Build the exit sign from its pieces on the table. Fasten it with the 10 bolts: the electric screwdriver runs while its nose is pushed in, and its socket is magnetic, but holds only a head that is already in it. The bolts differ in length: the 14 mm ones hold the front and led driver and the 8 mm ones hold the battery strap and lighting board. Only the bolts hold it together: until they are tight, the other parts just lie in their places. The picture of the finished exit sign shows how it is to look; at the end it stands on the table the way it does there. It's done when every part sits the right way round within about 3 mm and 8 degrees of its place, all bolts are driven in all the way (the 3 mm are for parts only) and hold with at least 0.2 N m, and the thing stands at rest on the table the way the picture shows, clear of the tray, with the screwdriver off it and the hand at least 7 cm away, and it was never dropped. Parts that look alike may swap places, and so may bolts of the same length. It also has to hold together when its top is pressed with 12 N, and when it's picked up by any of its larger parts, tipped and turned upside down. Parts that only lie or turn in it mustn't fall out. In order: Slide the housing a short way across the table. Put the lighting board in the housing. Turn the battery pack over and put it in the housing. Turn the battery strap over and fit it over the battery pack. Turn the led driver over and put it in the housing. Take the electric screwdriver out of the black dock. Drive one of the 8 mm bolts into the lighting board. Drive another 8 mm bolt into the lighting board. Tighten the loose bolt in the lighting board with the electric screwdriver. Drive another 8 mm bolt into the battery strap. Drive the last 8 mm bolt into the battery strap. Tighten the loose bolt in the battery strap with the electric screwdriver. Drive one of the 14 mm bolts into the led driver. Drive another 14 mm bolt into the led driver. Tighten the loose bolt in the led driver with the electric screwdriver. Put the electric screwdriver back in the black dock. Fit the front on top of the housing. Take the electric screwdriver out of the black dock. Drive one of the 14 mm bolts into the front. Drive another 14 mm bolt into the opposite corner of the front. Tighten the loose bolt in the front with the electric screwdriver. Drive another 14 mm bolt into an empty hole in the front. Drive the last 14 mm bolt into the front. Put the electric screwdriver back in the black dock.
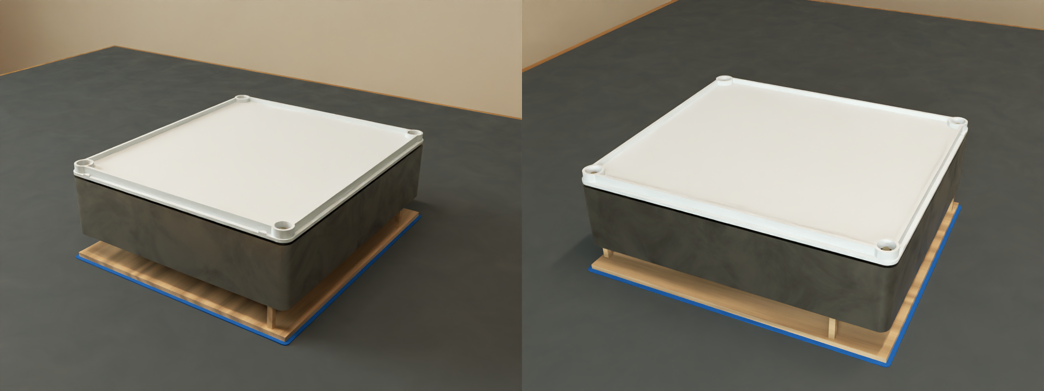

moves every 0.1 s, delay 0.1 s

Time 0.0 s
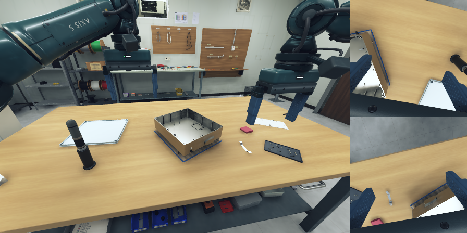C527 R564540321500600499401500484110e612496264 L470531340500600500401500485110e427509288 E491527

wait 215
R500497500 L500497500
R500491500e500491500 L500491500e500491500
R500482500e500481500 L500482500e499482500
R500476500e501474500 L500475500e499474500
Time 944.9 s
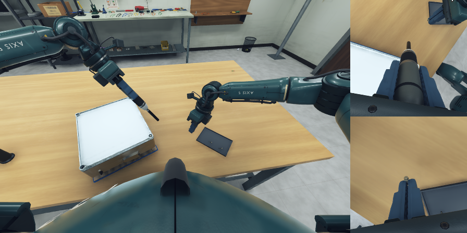C548 R517619336472595489557526578002e593540303 L463571338552585499555466424030e385525283 E500548

R457493515519465509500 L500525511501500489500e498517499
R462493512516471507500 L504519506500500493500
R469493509513477505500 L506511503
R478495506509484503500 L506507501
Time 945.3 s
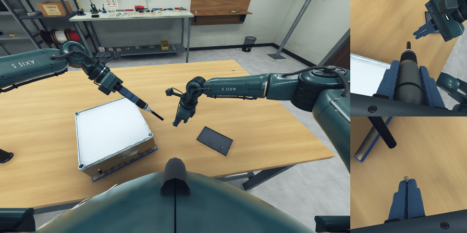C548 R499614341464593497511507599002e582541307 L463580342564577499549459423030e383532282 E500548

R487498504506491502500 L504504500
hold
R499500500501499501500 L500500499500500499500
hold
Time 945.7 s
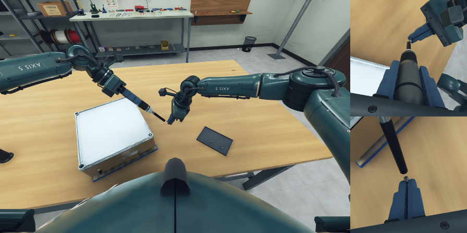C548 R494614343462592500499500600002e578542308 L465581343564577499549459423030e384533283 E500548

L500499500
hold
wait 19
L503499500
L508499500
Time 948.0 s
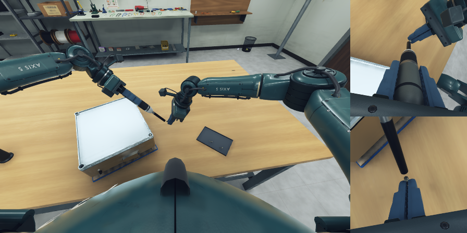C548 R494614343461592500499500600002e579542308 L465581343564577499549458423030e384533283 E500548

R500499500 L509499500
L505500500
L501501500
L499502500
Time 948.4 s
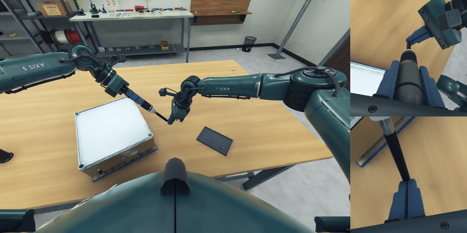C548 R494614343462592500499500600002e578542308 L467581343564577499549459423030e385533285 E500548

L499502500
L498502500
hold
hold
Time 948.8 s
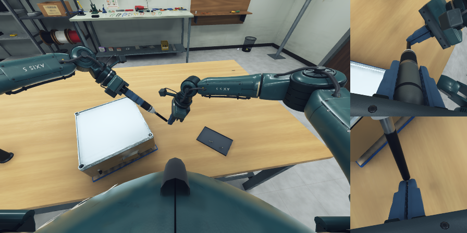C548 R494614343462592500499500600002e578542308 L467582343564577499549458423030e385534284 E500548

hold
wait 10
L500499500
L499497500
L499496500
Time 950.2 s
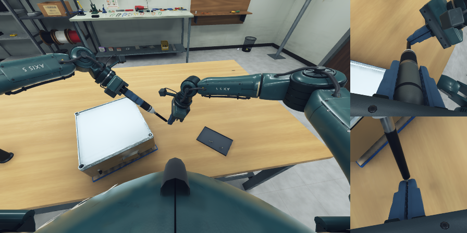C548 R494614343462592500499500600002e578542308 L467582343564577499549458423030e385534284 E500548

L501497500
L503498500
R501501500 L503500500
L501501500
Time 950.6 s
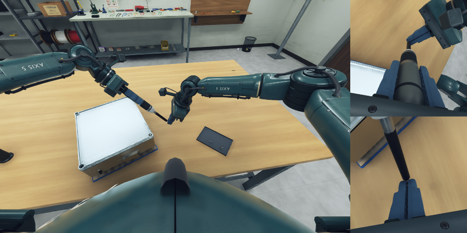C548 R494613343461592500499500600002e579542308 L467581343564577499549458423030e385533285 E500548

L500501500
L499501500
L498501500
L498501500
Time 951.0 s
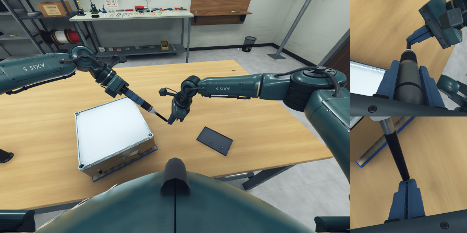C548 R494614343462592500499500600002e579542308 L467582343564577499549458423030e385534285 E500548

hold
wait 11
L500500500
L501500500
L501500500504503501500
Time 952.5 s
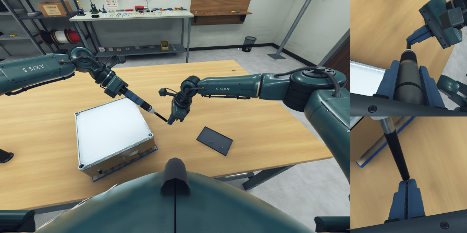C548 R494614343462592500499500600002e578542308 L467582343565576499548458423030e385534284 E500548

L501499499512513501500
L501498499519522500500
L501499499522526500500
L501499500522526500500
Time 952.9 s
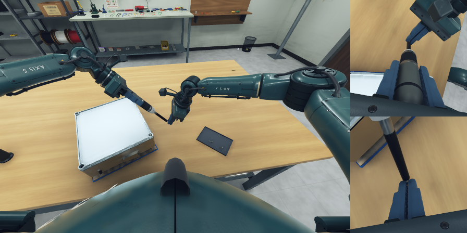C547 R494614343462592500499500600000e578542308 L467582343564577500530474408029e385535284 E500548

L500498500521526500500
L501499500522526500500
L500499500522526499500e499502499
L500499500522525499500
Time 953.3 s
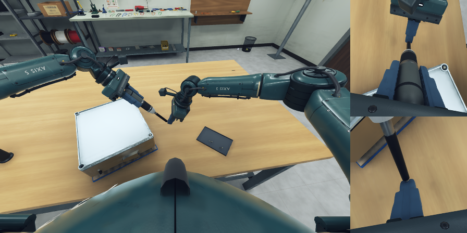C547 R494613343461592500499500600000e579542308 L467582343563577499493505400029e385537284 E500548

L500499499522525499500
L500499500522526500500
L500499500522526500500
L500499500519522499500
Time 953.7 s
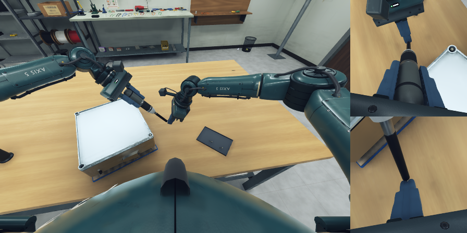C547 R494613343462592500499500600000e579542308 L467582342563577500458535416030e385539284 E500548

L499499500511512499500
hold
hold
hold
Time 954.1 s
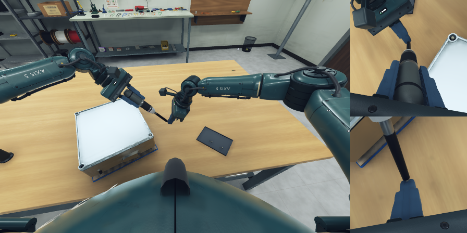C547 R494613343461592500499500600000e579542308 L467582342564577501446546429030e384540283 E500548

hold
L500499500500500500500
hold
L500499500
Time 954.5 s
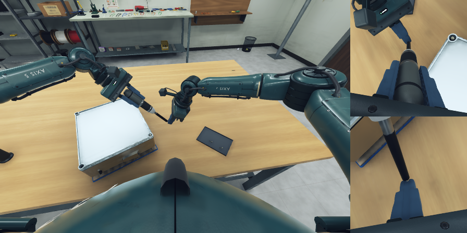C547 R494614343462592500499500600000e579542308 L467582342564577501446546429029e384540283 E500548

hold
hold
hold
hold
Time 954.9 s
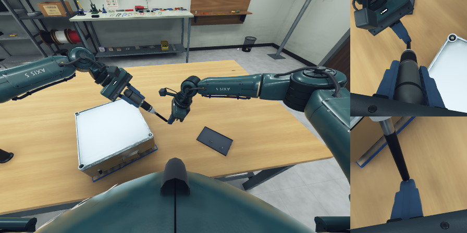C548 R494614343461592500499500600000e579542308 L467582342564577500446545429029e384540284 E500548

hold
R500500500500500500514
R500500500500500500510
R500500500
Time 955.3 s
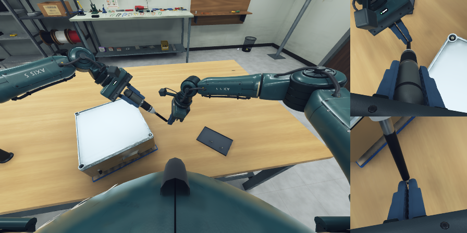C548 R494614343462592500499500600008e579542308 L467582342564577501446545429030e384540284 E500548

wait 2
L500499501
L500498501
L499497500
L497495500
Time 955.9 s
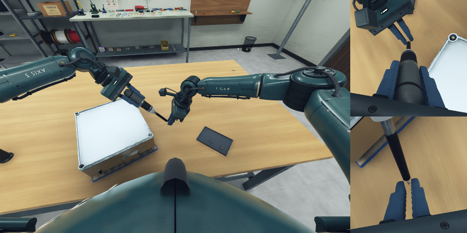C548 R494614343462592500499500600010e578542308 L467582343564577501446545429030e384540284 E500548

L494492500
L493490500
L494491500
L496494500
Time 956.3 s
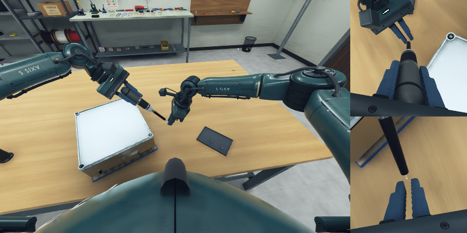C547 R494614343462592500499500600010e578542308 L465579343564577501446545429030e384539283 E500548

hold
hold
hold
hold
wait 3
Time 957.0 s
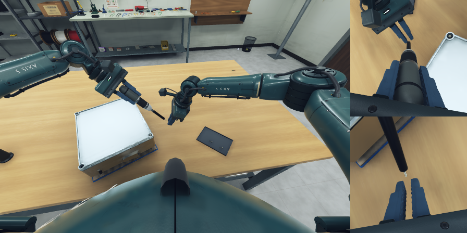C548 R494614343462592500499500600010e578542308 L464578343564577501446545429030e383539282 E500548

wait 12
R500499500 L499498500
R502497499499502500500 L497494499499499500500
R506494498498505499500 L494489500498497501500
R511494496495511498500 L491481501496494503500
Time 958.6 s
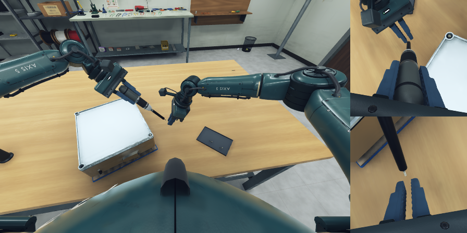C548 R494613343462592500500501600010e579542308 L463577342564577501446545429030e383538282 E500548

R515496495493518498500 L487473501494491505500
R519498493490528497500 L483463501491487507500e500477499
R522500491488535496500 L480457501489484508500
R527503489486541495500 L477457501488481510500
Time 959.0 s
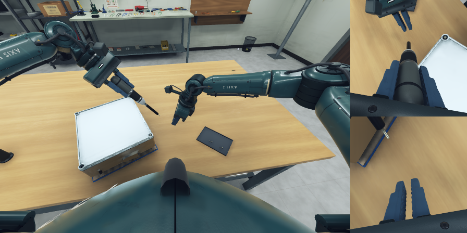C548 R500612341465594500526510596010e583539307 L458567343558582501453534419030e383533282 E500548

R530507488485546495500 L473463502488479511500
R531507486485548495500 L465469503488478511500
R529506485486548494500 L458475503489478511500
R528506486487549494500e513489493 L451485504490477511500
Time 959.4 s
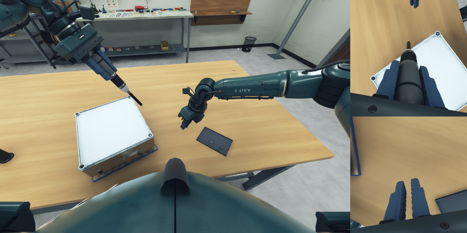C548 R512614336472596501578523558010e591536304 L446552344544590501476513404030e384523282 E500548

R527507487488549494500 L448494504491477511500e497489491
R527507488489549494500 L444497504492476511500
R528507487491549494500 L441496503494476512500
R528507487492550494500 L440498502494476512500
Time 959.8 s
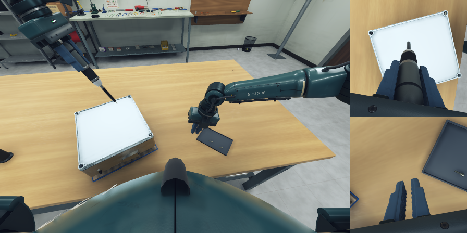C548 R524616330481598501597519489010e597531301 L425546345529596500508498400030e383518278 E500548

R528507487493550495500 L441502502495476512500
R528508487494550495500e513496491 L446509503496477511500
R529508488494550495500 L453515503497478511500
R528507489495549495500 L463519502498481509500
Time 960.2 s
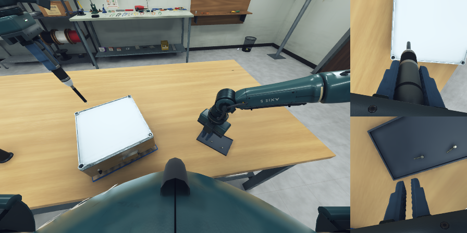C548 R536619324489599502566509426010e603530297 L401548346512599500542495410030e381517276 E500548

R526506489497546495500 L473521502499485507500
R522505491498539495500e512508490 L485520501500490505500
R517504493498531496500 L493517500500494504500e498504498
R512503495499522497500e507506495 L497511500500497502500
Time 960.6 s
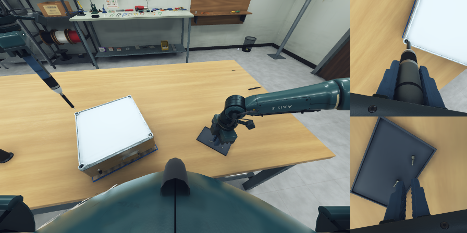C547 R547621320497600501508502400010e609531293 L389556347502600500562499422030e380519275 E500548

R508502497500514498500 L500504501e499497500
R505503498500507499500e502503498
hold
hold
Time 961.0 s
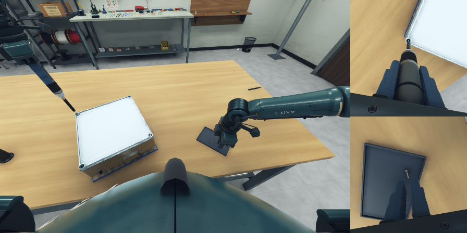C547 R550623319501600501484501401010e611534291 L388560347500600500565500424030e379520274 E500548

hold
hold
hold
hold
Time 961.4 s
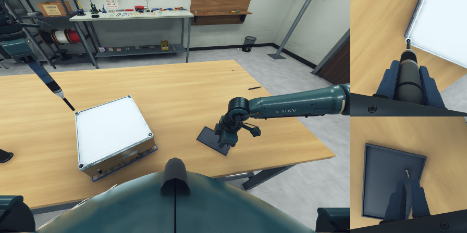C548 R550623319501600501484501401010e611533291 L388559347500600500564500423030e379520274 E500548

L500499500
hold
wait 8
L500499500
hold
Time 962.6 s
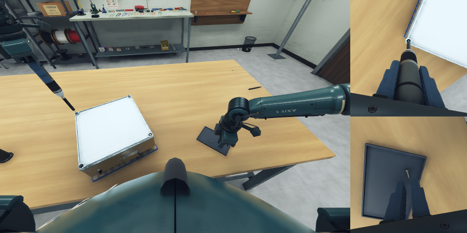C548 R550623319501600501484501401010e611533291 L388560347500600500564500423030e379520274 E500548

hold
hold
hold
hold
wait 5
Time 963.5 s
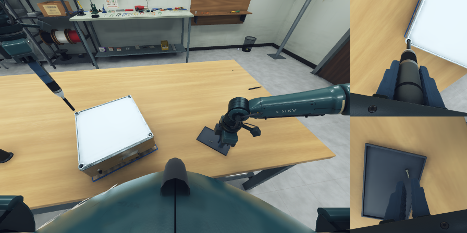C548 R550623319501600501484501401010e611533291 L388560347500600500564500423030e379520274 E500548

hold
hold
hold
hold
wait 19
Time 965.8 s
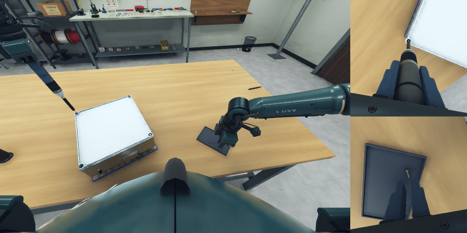C548 R550623319501600501484501401010e611533291 L388560347500600500564500423030e379520274 E500548

hold
hold
hold
hold
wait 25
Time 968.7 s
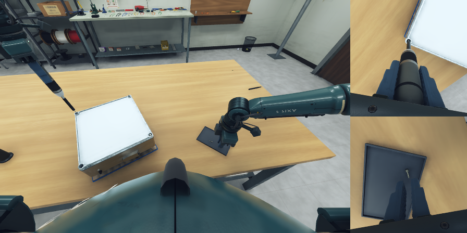C548 R550623319501600501484501401010e611533291 L388560347500600500564500423030e379520274 E500548

hold
hold
hold
hold
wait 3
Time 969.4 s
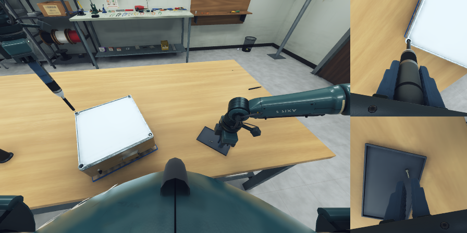C548 R550623319501600501484501401010e611533291 L388560347500600500564500423030e379520274 E500548

hold
hold
hold
hold
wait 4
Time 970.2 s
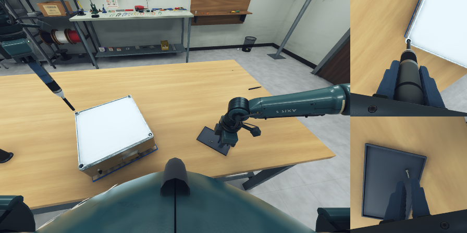C548 R550623319501600501484501401010e611533291 L388560347500600500564500423030e379520274 E500548

hold
hold
hold
hold
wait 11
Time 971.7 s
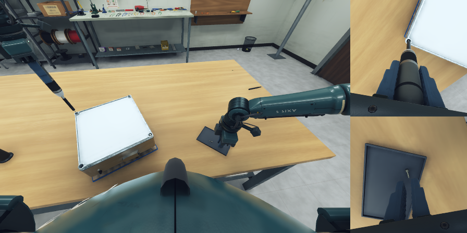C548 R550623319501600501484501401010e611533291 L388560347500600500564500423030e379520274 E500548

hold
hold
hold
hold
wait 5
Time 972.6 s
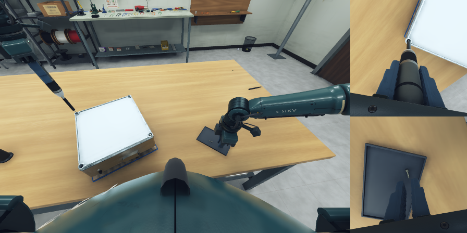C548 R550623319501600501484501401010e611533291 L388560347500600500564500423030e379520274 E500548

hold
hold
hold
hold
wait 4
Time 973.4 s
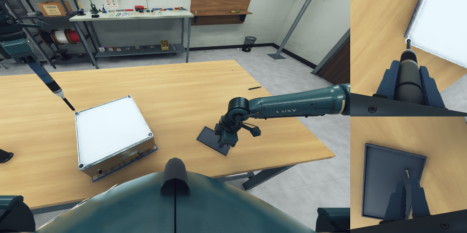C548 R550623319501600501484501401010e611533291 L388560347500600500564500423030e379520274 E500548

hold
hold
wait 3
R500503500 L500500500
R500506500 L499502500
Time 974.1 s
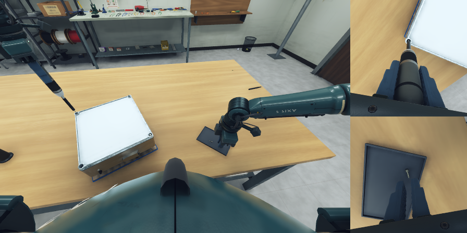C548 R550623319501600501484501401010e611533291 L388560347500600500564500423030e379520274 E500548

R500510499 L499505500
R501513498 L499507501
R501512499e501513499 L499506501
R500509500 L499504500e500501501
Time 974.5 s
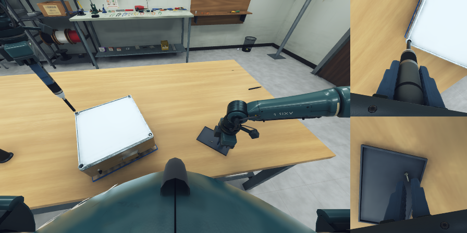C547 R551627318501600501484501401010e610535291 L388562347500600500564500423030e379521274 E500548

R500506499e501510499 L500501500
R500506499 L500502500e499497500
R500506499e500507499
Le499497500
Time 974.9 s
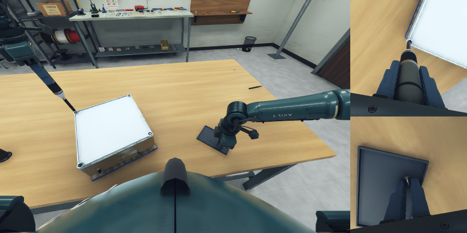C547 R551627319501600501485501401010e611536291 L388562348500600500564500423030e379521274 E500548

hold
R500506499500500500490
L500501500499500500500
hold
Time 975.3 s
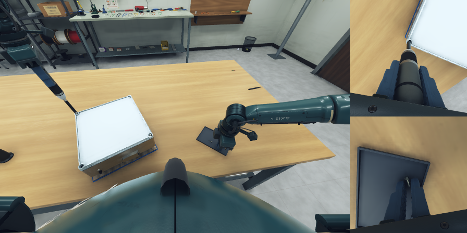C547 R551629319501600501484501401008e611540291 L388563348500600500564500423030e379521274 E500548

hold
hold
hold
hold
hold
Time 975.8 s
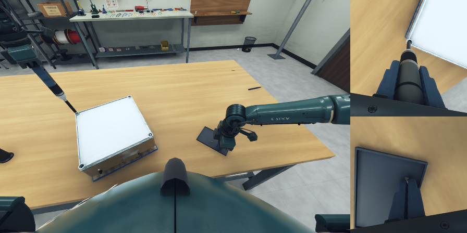C547 R551630318501600500485501401002e611540291 L388563348500600500564500423030e379522274 E500548

hold
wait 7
L500501500
L500499500
L500498500
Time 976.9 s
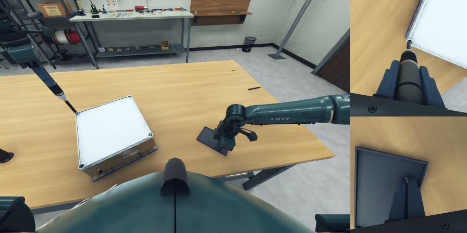C547 R551630318501600501485501401002e611540291 L388563348500600500564500423030e379522274 E500548

R500503501 L501498500
L502498500
L502500500
L501502500
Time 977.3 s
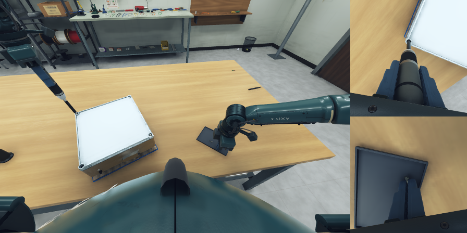C547 R551629318501600501485501401002e611540291 L388563347500600499564499423030e379521274 E500548

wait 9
L500501500
L501500500
L501499500
L500499501
L500500501
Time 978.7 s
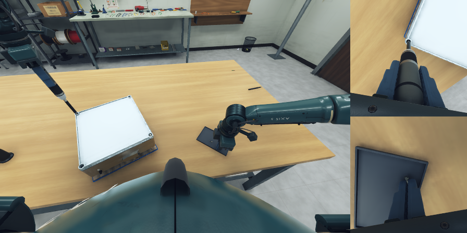C547 R551630318501600501485501401002e611540291 L388563347500600500564500423030e379522274 E500548

L501502501
L501503501
hold
hold
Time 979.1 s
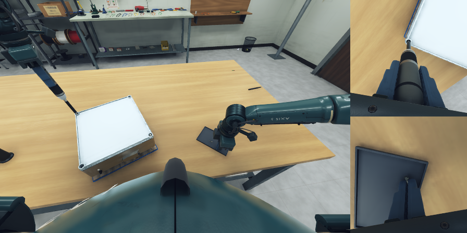C547 R550630318501600501485501401002e611540291 L388563347500600499564500423030e379522275 E500548

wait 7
L500500500
L500498500
hold
hold
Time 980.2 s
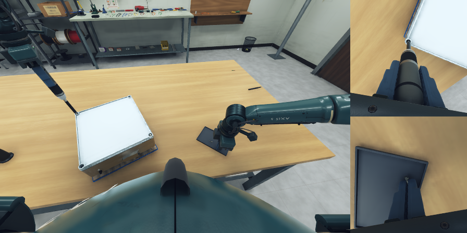C547 R551629318501600501485501401002e611540291 L388563347500600499564499423030e379521274 E500548

L500500501
L500502502
hold
hold
hold
